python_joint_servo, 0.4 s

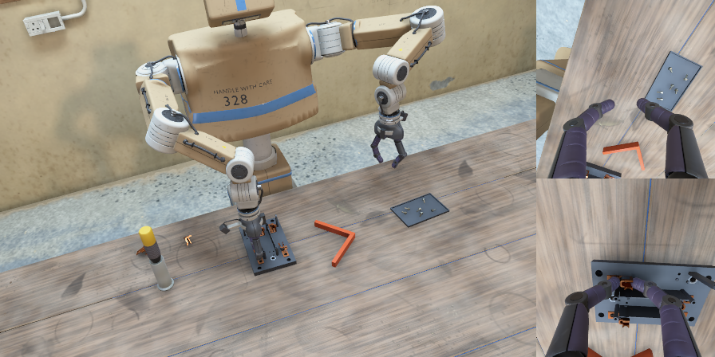R joints 93 5 -122 76 -59 8 -16, 425 -130 35, 1 0 -100, -100 2 -1, 15, tips 0 -16 146, 0 16 147. L joints 111 56 -118 127 -74 2 9, 308 342 132, 0 0 -100, 87 50 0, 32, tips 0 24 146, 0 -24 147. Torso joints 489. Base. Camera 1373 -259 1025, -78 16 -61, 29 95 -12
right.servo_j([1.622, 0.083, -2.121, 1.329, -1.035, 0.138, -0.274])
right.gripper.move(0.015)
right.move_thumb(0.000, -0.016, 0.146)
right.move_index(0.000, 0.016, 0.147)
left.servo_j([1.936, 0.969, -2.058, 2.211, -1.295, 0.029, 0.149])
left.gripper.move(0.032)
left.move_thumb(0.000, 0.024, 0.146)
left.move_index(0.000, -0.024, 0.147)
torso.move(0.489)
base.move(0.000, 0.000, 0.000)

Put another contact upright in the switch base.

right.gripper.move(0.027)
right.move_thumb(0.000, -0.022, 0.146)
right.move_index(0.000, 0.022, 0.147)
